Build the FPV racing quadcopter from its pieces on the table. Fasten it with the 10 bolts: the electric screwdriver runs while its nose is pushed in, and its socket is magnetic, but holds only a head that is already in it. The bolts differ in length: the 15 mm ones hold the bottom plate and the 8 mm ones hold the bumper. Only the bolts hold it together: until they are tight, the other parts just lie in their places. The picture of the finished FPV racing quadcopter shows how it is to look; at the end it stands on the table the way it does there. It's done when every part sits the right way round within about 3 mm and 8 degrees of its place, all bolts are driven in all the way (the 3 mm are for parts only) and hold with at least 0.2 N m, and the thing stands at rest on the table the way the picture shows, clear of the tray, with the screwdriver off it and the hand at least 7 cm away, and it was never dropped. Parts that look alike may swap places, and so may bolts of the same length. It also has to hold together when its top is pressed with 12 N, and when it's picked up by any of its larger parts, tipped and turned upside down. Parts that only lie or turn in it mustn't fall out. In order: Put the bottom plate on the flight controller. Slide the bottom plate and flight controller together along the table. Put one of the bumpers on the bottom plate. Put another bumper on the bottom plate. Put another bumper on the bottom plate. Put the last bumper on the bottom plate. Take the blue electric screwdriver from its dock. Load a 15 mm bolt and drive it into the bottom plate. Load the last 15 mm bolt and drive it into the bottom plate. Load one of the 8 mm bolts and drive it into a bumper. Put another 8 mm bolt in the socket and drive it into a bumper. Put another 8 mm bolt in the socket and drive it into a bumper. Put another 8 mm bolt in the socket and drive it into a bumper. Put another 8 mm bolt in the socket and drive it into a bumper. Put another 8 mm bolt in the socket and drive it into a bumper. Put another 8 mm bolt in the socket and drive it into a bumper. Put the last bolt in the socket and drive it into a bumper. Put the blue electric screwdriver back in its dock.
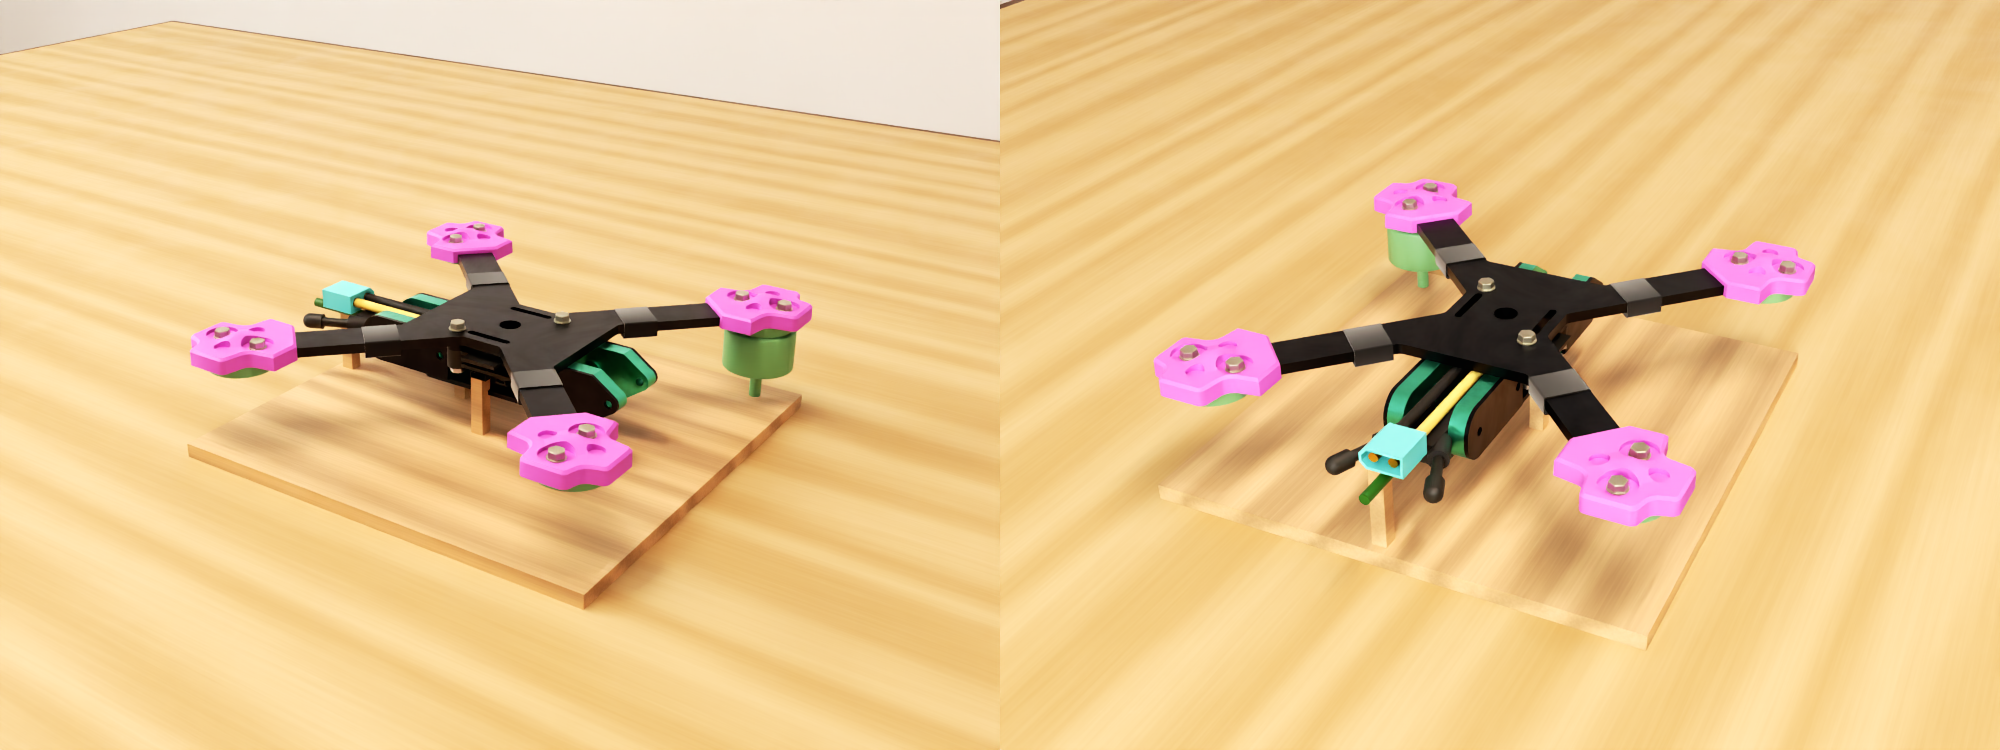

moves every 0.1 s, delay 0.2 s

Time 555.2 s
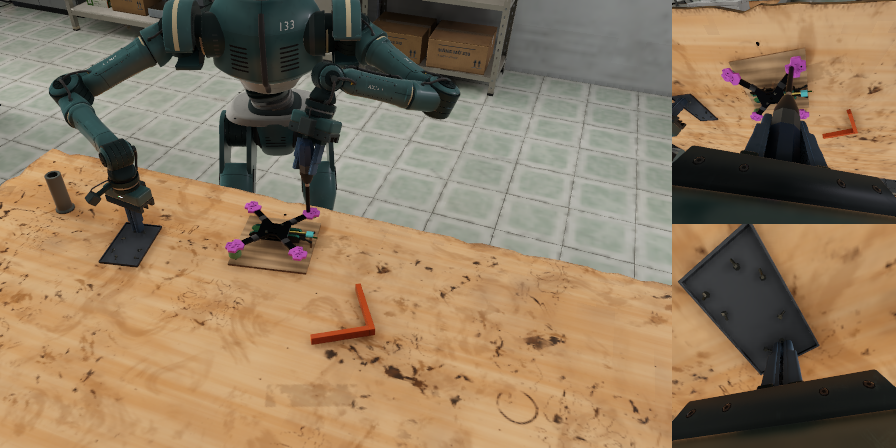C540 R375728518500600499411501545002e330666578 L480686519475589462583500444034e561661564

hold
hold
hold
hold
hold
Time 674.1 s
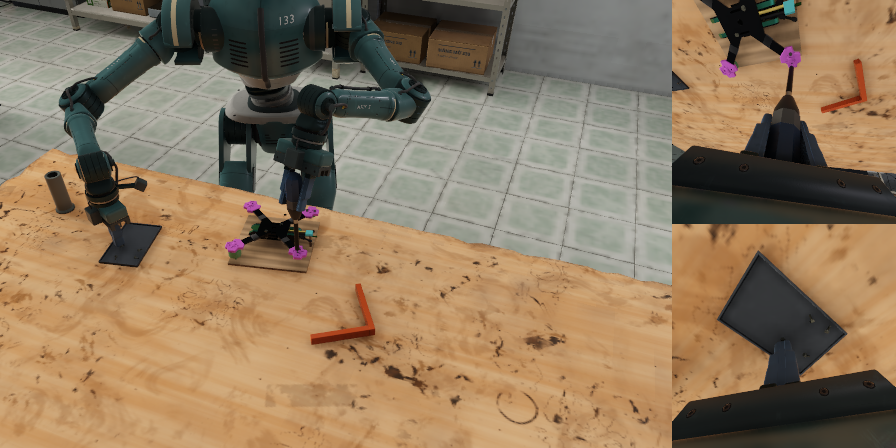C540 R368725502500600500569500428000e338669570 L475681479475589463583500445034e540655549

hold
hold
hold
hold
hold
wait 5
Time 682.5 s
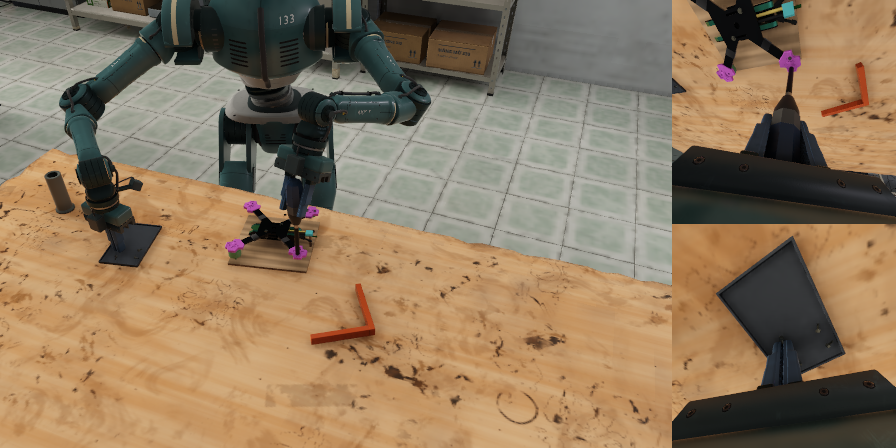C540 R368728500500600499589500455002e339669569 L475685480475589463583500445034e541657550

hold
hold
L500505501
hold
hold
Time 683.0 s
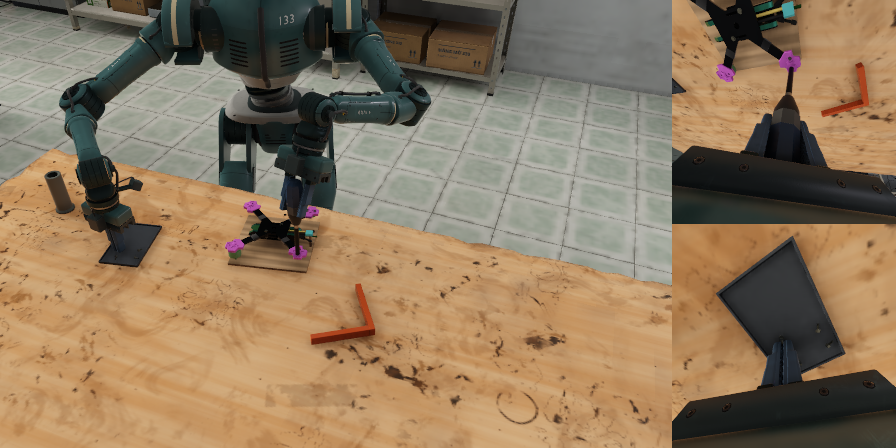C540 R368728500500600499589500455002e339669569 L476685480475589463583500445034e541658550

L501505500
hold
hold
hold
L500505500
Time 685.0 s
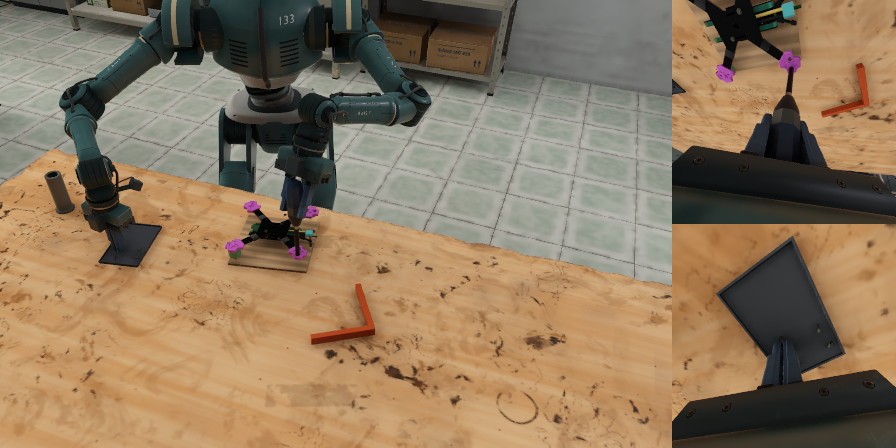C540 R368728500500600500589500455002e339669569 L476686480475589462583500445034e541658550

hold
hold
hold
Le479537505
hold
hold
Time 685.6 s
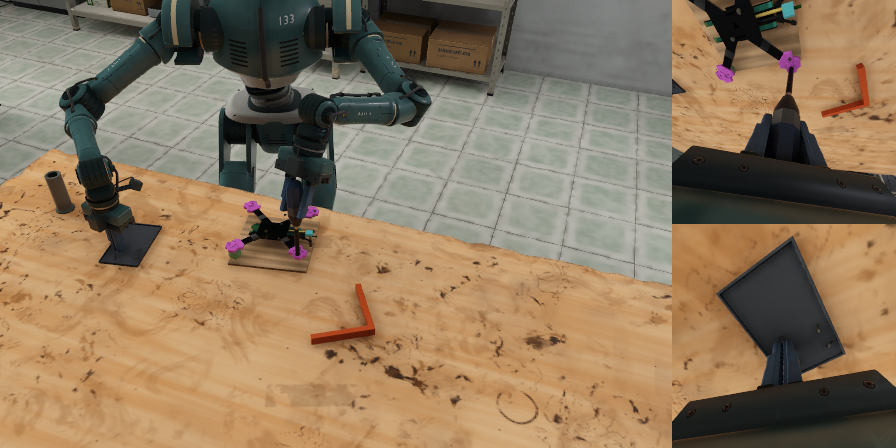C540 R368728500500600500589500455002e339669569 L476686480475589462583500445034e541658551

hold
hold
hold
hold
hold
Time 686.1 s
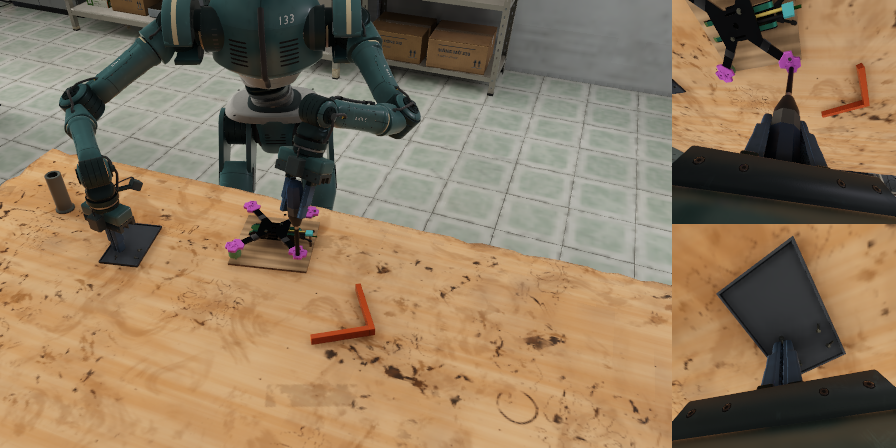C540 R368728500500600500589500455002e339669569 L476686480475589462583500445034e536667551

hold
hold
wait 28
L500505501
hold
hold
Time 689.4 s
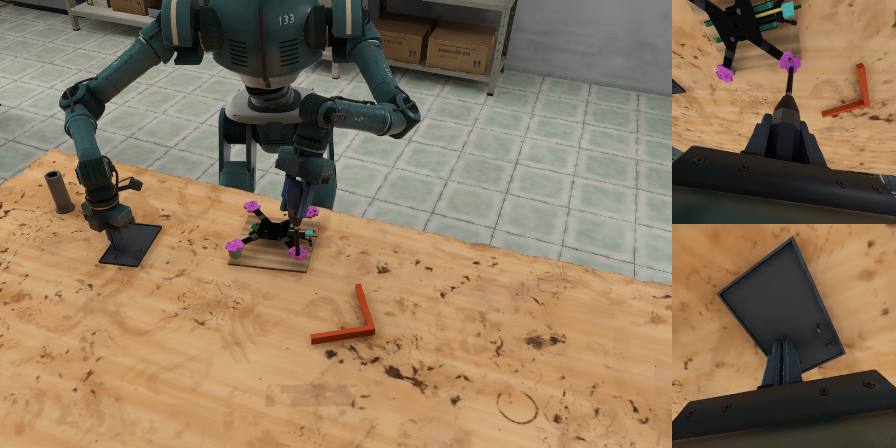C540 R368728500500600500589500455002e339669569 L476686480475589462583500445034e536667551

hold
hold
hold
hold
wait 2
R500500500
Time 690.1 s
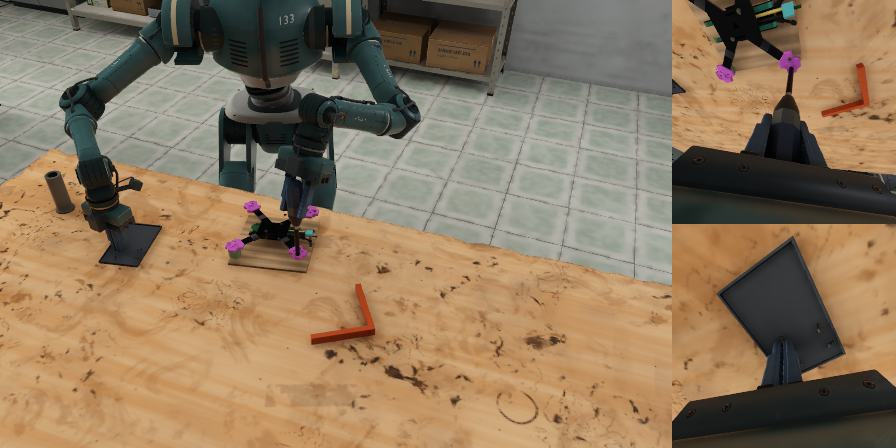C540 R368728500500600500589500455002e339669569 L476686480475589462583500445034e536667551

R501495499 L500505500
R501489499500501499500 L500503500
R504477500498507494500 L497502503498500497500
R507467501496514488500e488495512 L492501506495500492500
R507462501495520483500 L484503510492500486500
R507461501495523480500 L479505514489500481500
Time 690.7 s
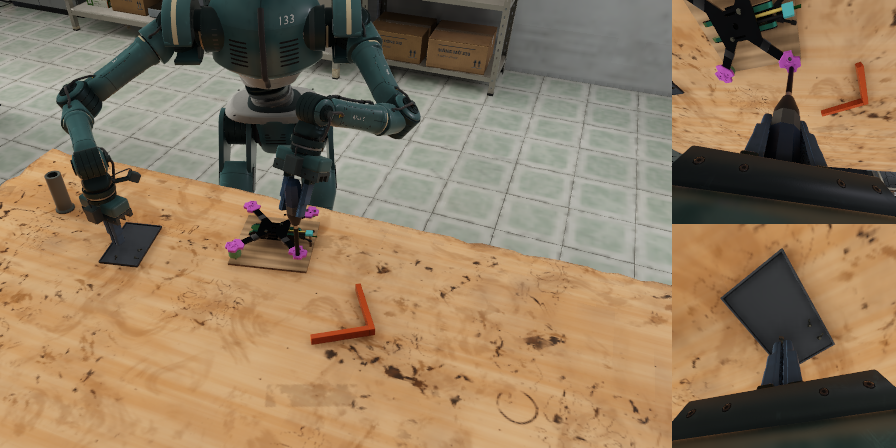C540 R370718500509599496583490446002e336667571 L474685481480589458583493445034e535667551

R508459500495524479500 L479506514488500481500
R510459500495525478500 L483504511490500485500
R510459500496524477500 L490496506496500493500
R510459502498523476500 L496483501501501501500
R513462504500522474500 L499467498505501508500
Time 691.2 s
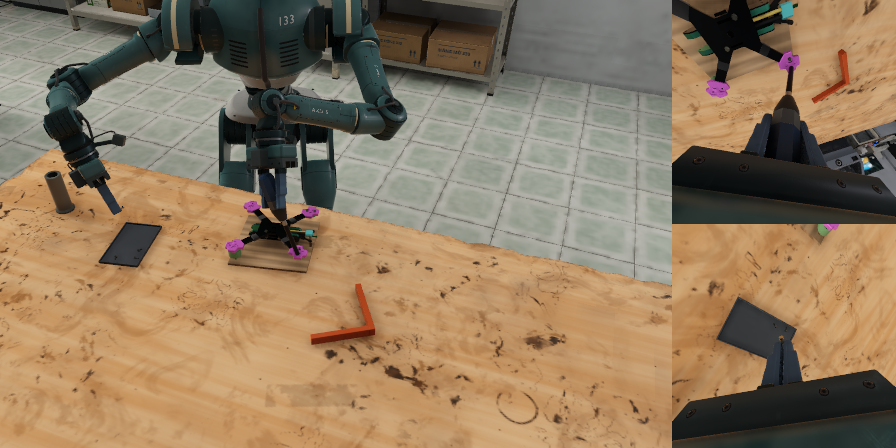C540 R375696501541588475540458418002e326662583 L465686486506582443577460450034e526665547

R516468506501520473500 L501456496508500512500
R521478510503518472500 L501452495510500514500
R526488514505517471500 L500451495510500515500
R528499516506515470500 L496455497509500514500
R527509515506513469500 L488462500507500511500
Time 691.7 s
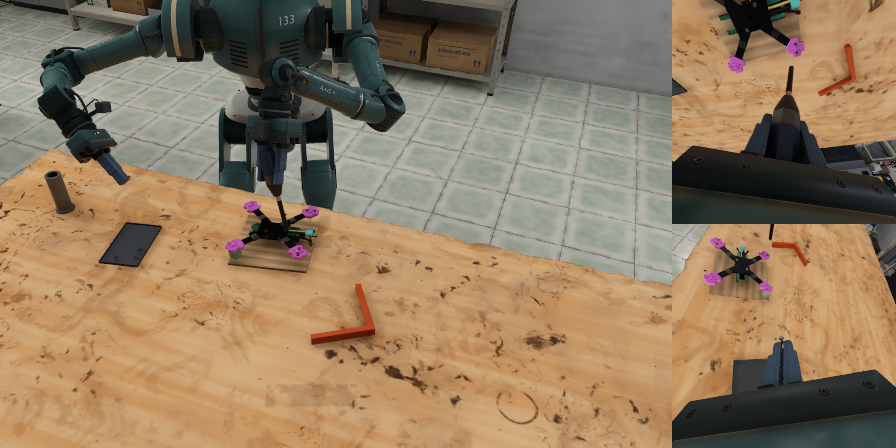C540 R385681505567561458483457411002e320655598 L465664484486589456582486445034e525656544

R521518511507511469500e502518518 L474476506504500506500e484482494
R516524508508510470500 L461488511501500503500e483482495
R513525504507508473500 L455496513
R514522500505506478500 L453499514
R519515494504503487500 L452500515
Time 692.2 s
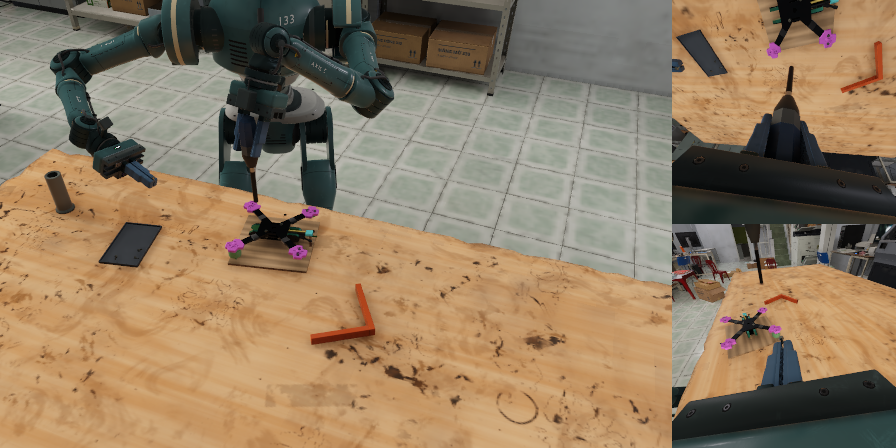C540 R396690511582524448448490415002e322667608 L449653488475590463583500444034e515646541

R522507489502502494500 L453499516
R518501490 L453499516e466490502
R512501494500500500500 L452499516e468484503
R505500497 L452499516e470480504
R502500499 L454500516e470478506
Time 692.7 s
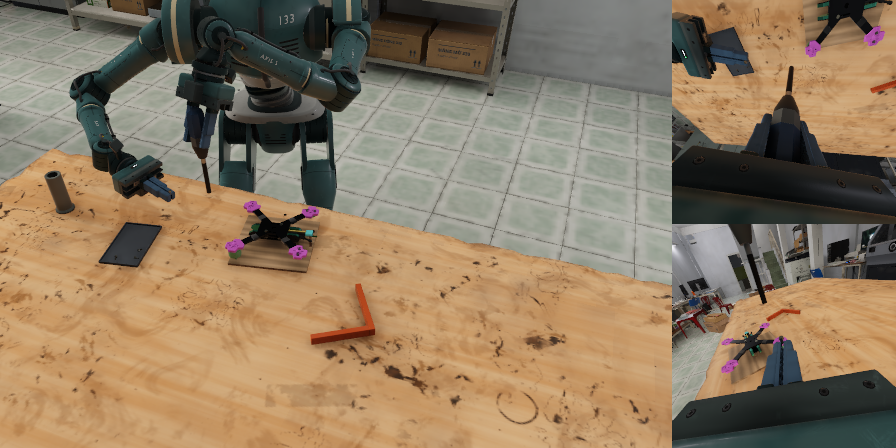C540 R405694507582515445445500417002e329678605 L424653496476590463583499444034e499643541

L462503513
L473506510
L486507505
L496503501
L500501500
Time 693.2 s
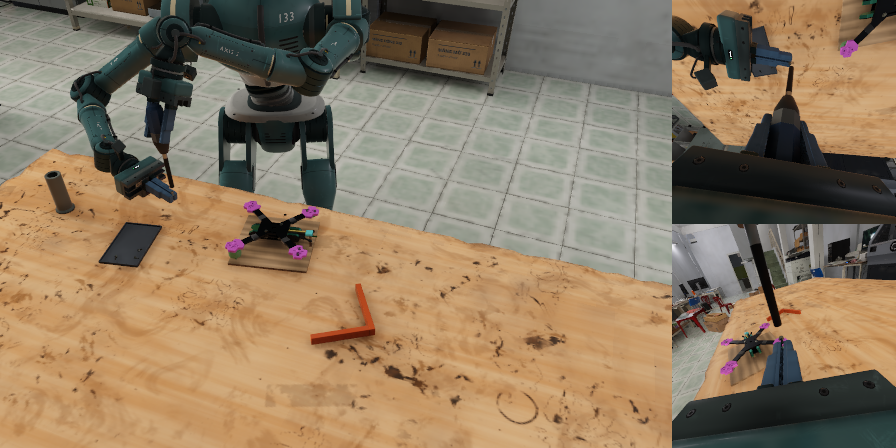C540 R406694506582515446445500417002e329678604 L404655502476589463583499444034e483636544

L501500500
hold
hold
hold
hold
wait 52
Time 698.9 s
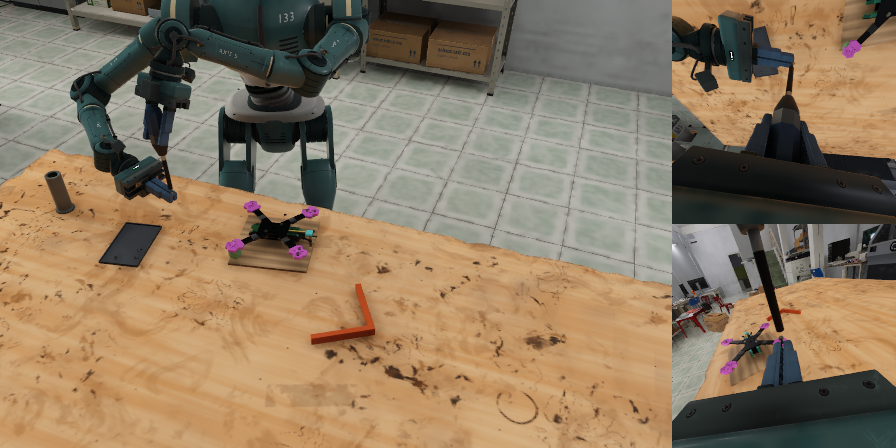C540 R406694506582515446445500417002e329678604 L404656502475589463583500444034e483636544

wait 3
L500501501
L501503502
L501504501
L500505500
L500504501
L500503501
L500502500
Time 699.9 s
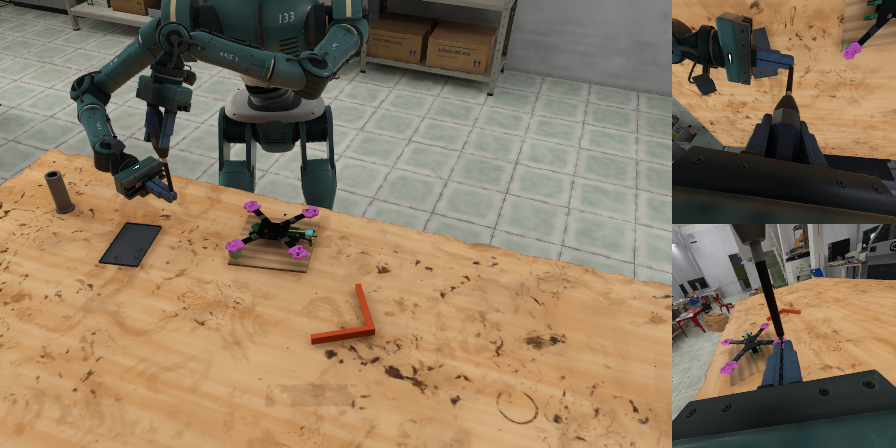C540 R406694506582515446445500417002e329678604 L404658503475589463583500444034e483638544

R500498500 L500503500
L500504500
L500505500
L500508500
L500510500
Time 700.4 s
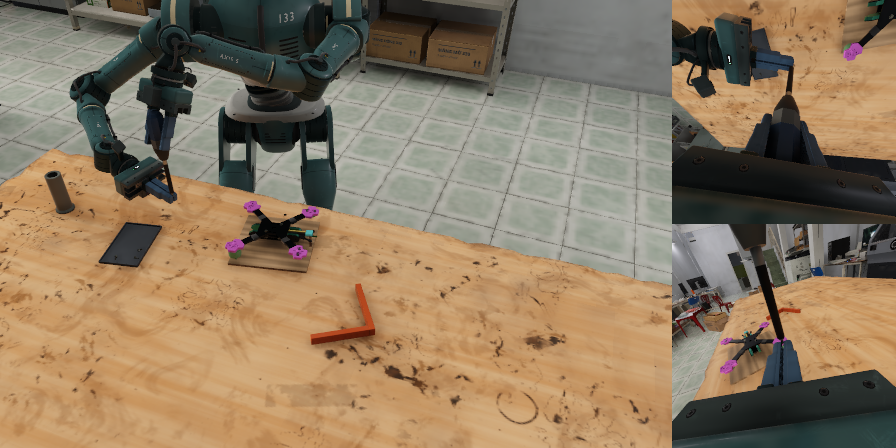C540 R406695506582516446445500417002e329678604 L404659503475589463583500444034e484638544

L500506501
L500500501
L500497500
L500497500
hold
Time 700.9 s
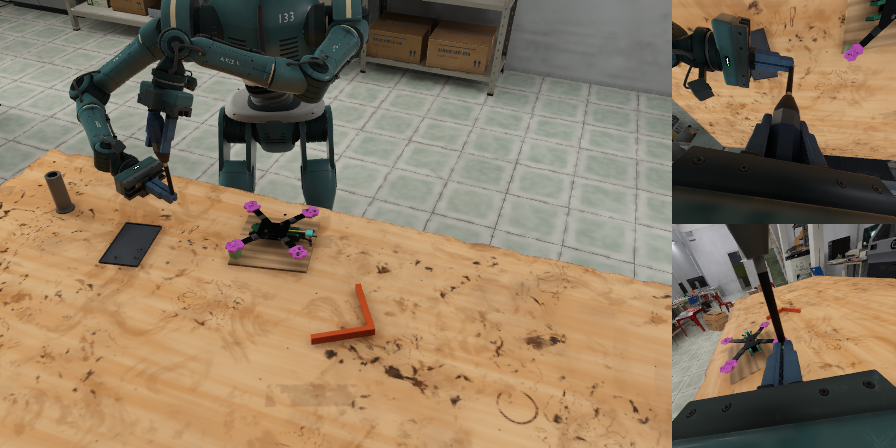C540 R406694506582516446445500417002e329678604 L404660503475589462583499444034e484639544

L500500501501500500500
hold
hold
hold
hold
hold
R500500500
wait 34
R500500500500500500514
R500500500500500500508
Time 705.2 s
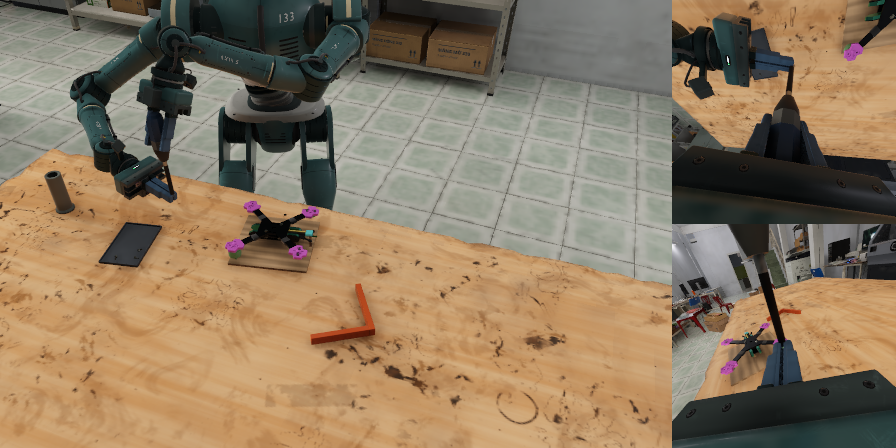C540 R406694506583515446445500416002e329678604 L404660503475589462583499444034e484639544

hold
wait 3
L501497500
R497500502 L502492499
R492500505 L506488497
R485502508502501500500 L520499492
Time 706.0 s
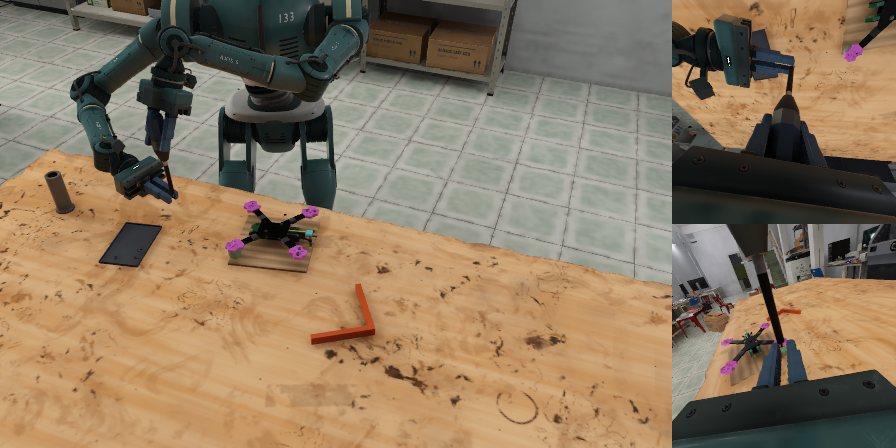C540 R406694506583515446445500416010e329678604 L404659503475590463583500444034e484638544

R481504510506502501500 L535513486
R484506506513503502500 L543521482
R488509501520505503500 L545522482
R491512497525508504500 L543522483
R492513495527509504500 L541521483e536514500
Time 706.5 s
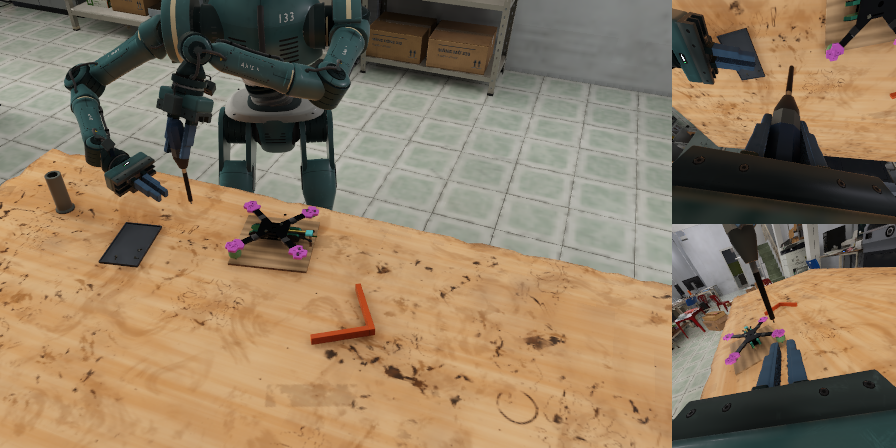C540 R398696510580525445442511420010e323666606 L420664496475589463583500444034e500646541

R492513495527510505500 L536520485501499500500
R492514495527511505500 L529518488
R491514495527514505500 L519518492
R492514495527516506500 L509517496
R491514495527518508500 L502513499
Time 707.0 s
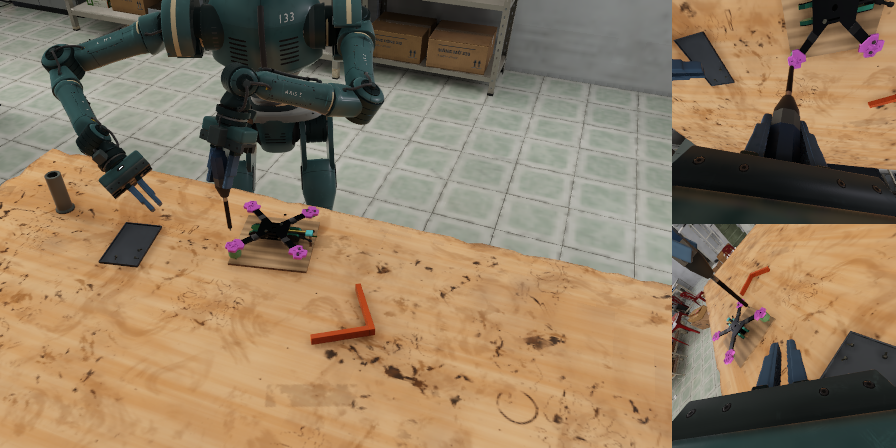C540 R394704507567558453427540445010e321655595 L440676488475590463583500445034e515653542

R491515494526519509500 L500507500
R491514494524520509500 L500503500
R491513494522521510500
R491513494521523511500
R491512495519523512500
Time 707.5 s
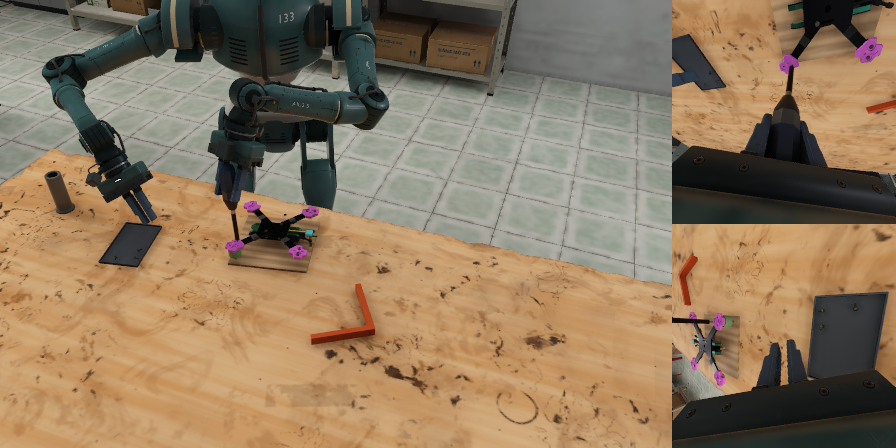C540 R389712504541586470409542496010e327659582 L441681487475590463583500445034e516656543

R491511496518523513500
R492511496517523513500
R493513496514521512500
R494515497512518511500
R496514499508511507500
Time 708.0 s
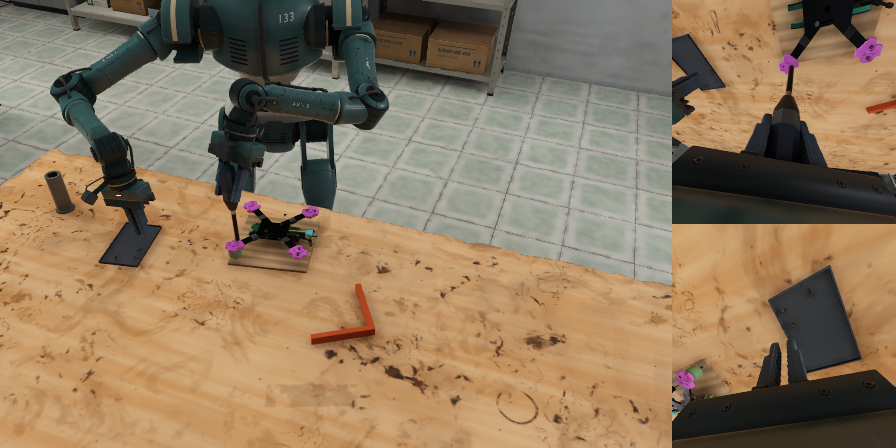C540 R385718501513599489411517542010e336663570 L441681487475590463583500445034e516656543

R499512500503504503500
R500509501
hold
hold
hold
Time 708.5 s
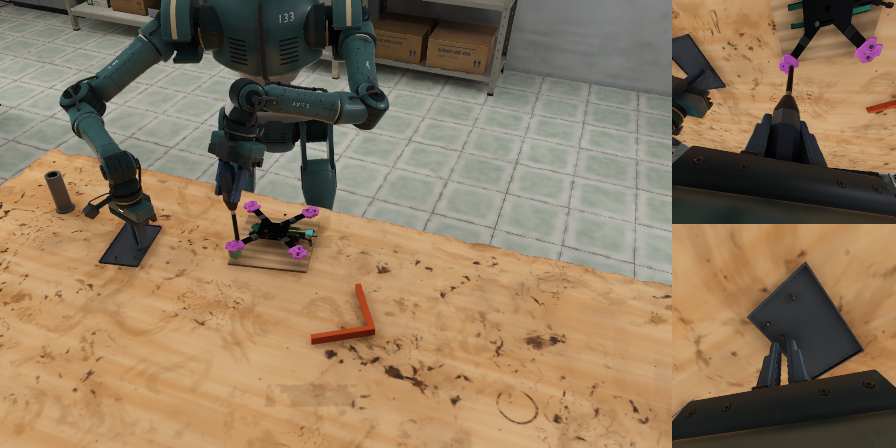C540 R383725500501600500419501559010e342665564 L441681487475590463583500445034e516656543

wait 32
R499500499
R498500498
R498500497500501500500
R496501494500502500500
R495501493500502500500
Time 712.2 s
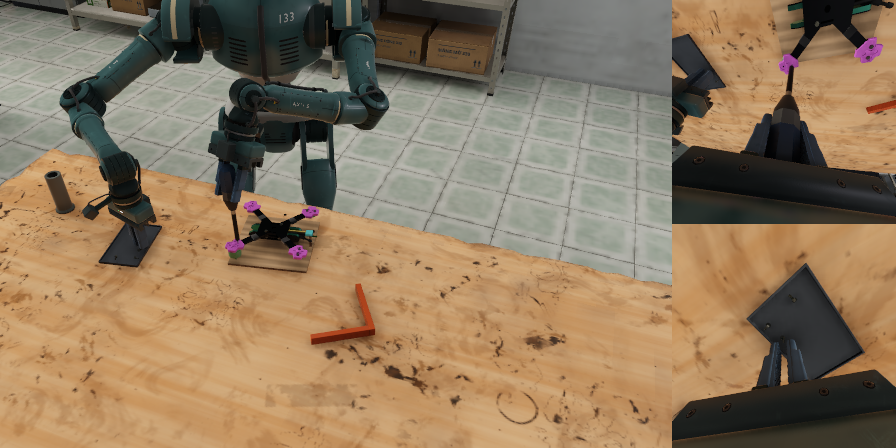C540 R383725499501600500419501559010e342665563 L441681487475590463583500445034e516656543

R495502494500502500500
R497503495
R499504497
R499504499
R499504501
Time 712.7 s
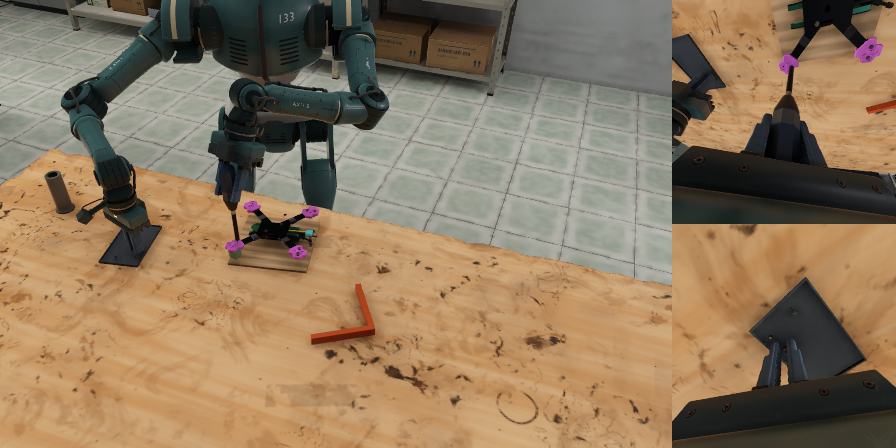C540 R381726496501600500421501561010e344666562 L441681487475590463583500445034e516656543

R500503501500500500490
hold
hold
hold
R500499501500499500500
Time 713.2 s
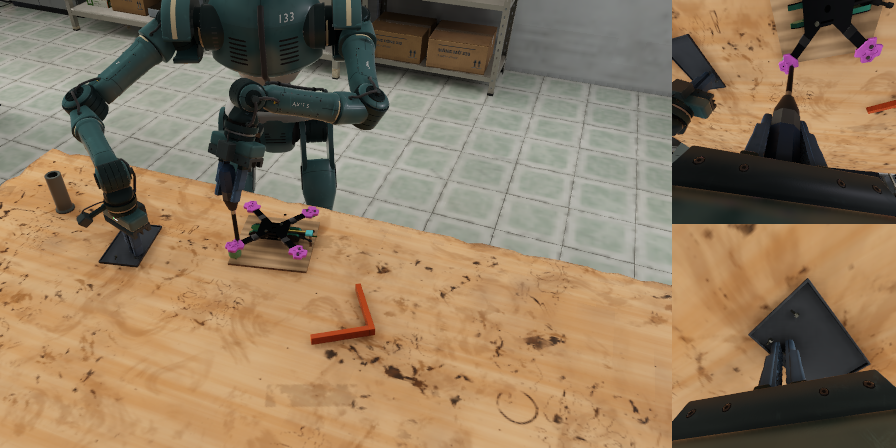C540 R380728496501600500421501561006e344666562 L441681487475590463583500445034e516656543

R499497501500494500500
R498496501500488500500
R498498501500481500500
R498500501500478500500
R499502501500484500500
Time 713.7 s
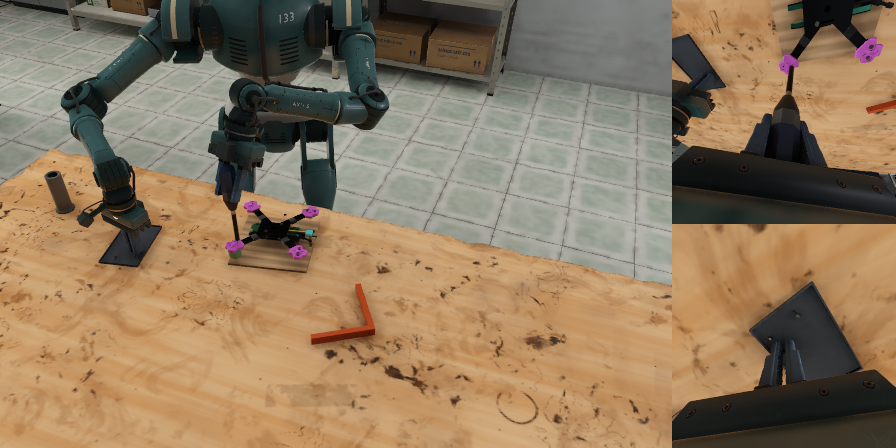C540 R380727497501600500411501546006e343665563 L441681487475590463583500445034e516656543

R499503500500491500515
R499503500500496500504
R501500502
R502497506
R502495509
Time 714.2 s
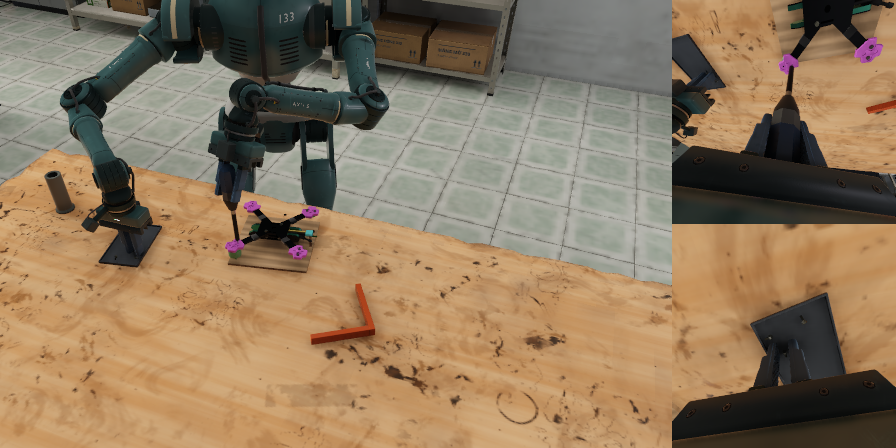C540 R380728497501600500405501530010e343665563 L441681487475590463583500445034e516656543

R503495510
R503496508
R502498505
hold
R500500500
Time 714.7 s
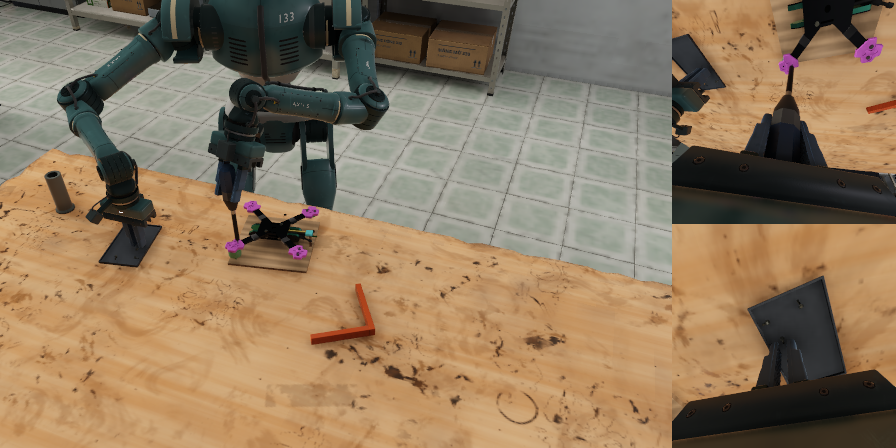C540 R381726501501600500405501530010e340664565 L441681487475590463583500445034e516656543

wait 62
R500501500
R500503500499499500500 L500499500
R500505501499498500500 L500500499
R500505501
R500504500500500500490 L500500499
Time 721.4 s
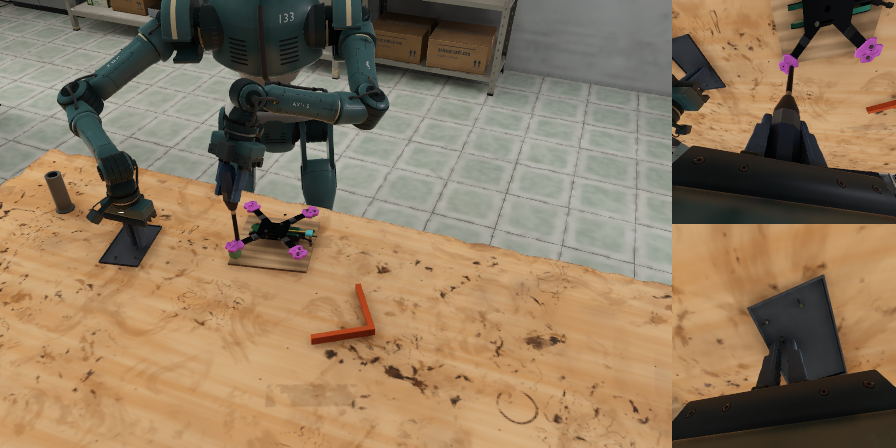C540 R381726501501600500405501530010e340665565 L441681487475590463583500445034e516656543

L500501500
L500501500
L500501500
L500502500
L500502501
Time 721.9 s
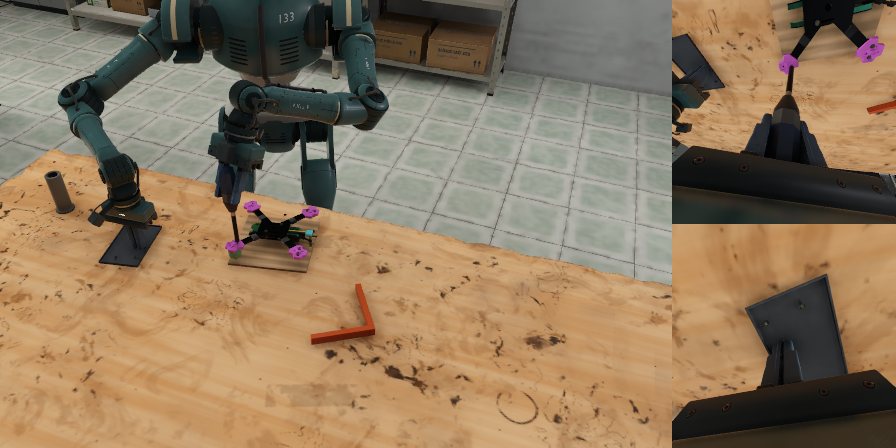C540 R381728501501600500404501529002e340665565 L441682487475590463583500445034e516656543

L500501501
L500501500
hold
hold
hold
hold
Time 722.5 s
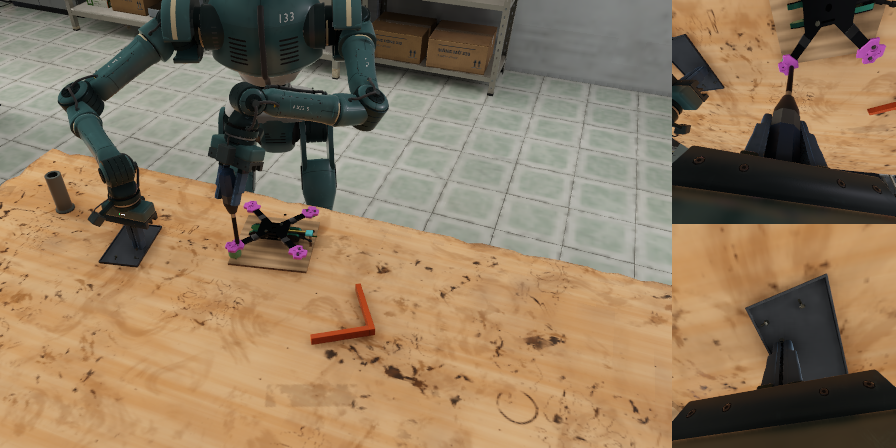C540 R381728501501600500404501529002e340665565 L440683487475590463583500445034e516657543

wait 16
L500500500
L500499500
L500497500
L500495499
hold
hold
L500500501
L500501501
L500502500
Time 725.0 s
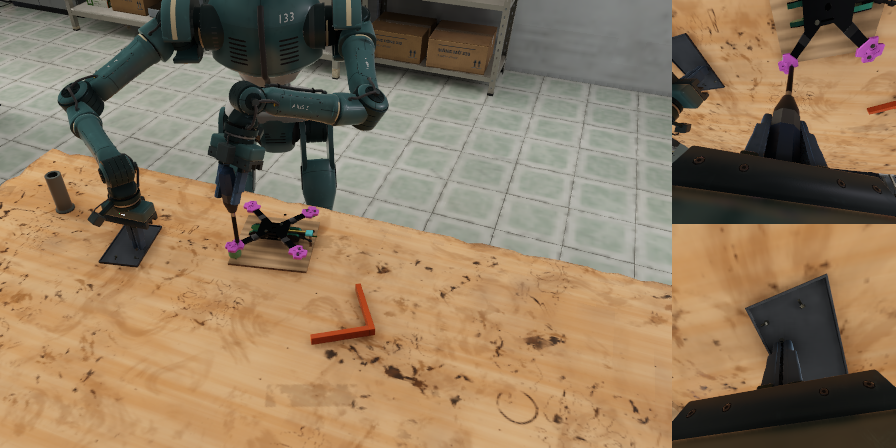C540 R381728501501600500404501529002e340665565 L440682487475590463583500445034e515656543

L500501499
L500501500
hold
hold
hold
